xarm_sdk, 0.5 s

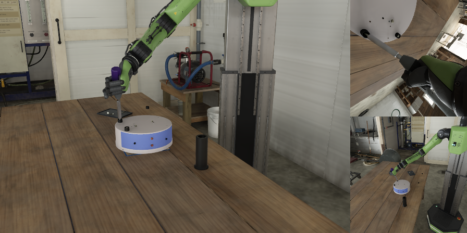R 498 -604 236, 37 -90 -25, 76 44 -48, 0, tips 36 65 102, 20 38 68, 5 38 67, -9 33 64. Base. Camera 1628 -306 508, -95 -3 -31, -3 100 -1
arm.set_servo_cartesian([498.1, -604.0, 235.6, -117.3, 57.3, 178.7])
arm.set_gripper_position(0)
arm.move_thumb(35.7, 65.3, 101.8)
arm.move_index(20.0, 38.1, 68.3)
arm.move_middle(5.4, 37.9, 67.2)
arm.move_ring(-9.4, 33.4, 63.6)
base.move(0.0, 0.0, 0.0)

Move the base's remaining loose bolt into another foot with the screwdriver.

arm.set_servo_cartesian([484.2, -599.3, 242.3, -128.7, 66.1, 180.1])
arm.move_thumb(33.8, 70.6, 98.4)
arm.move_index(21.3, 45.1, 54.4)
arm.move_middle(6.3, 45.7, 55.2)
arm.move_ring(-9.5, 42.2, 48.8)
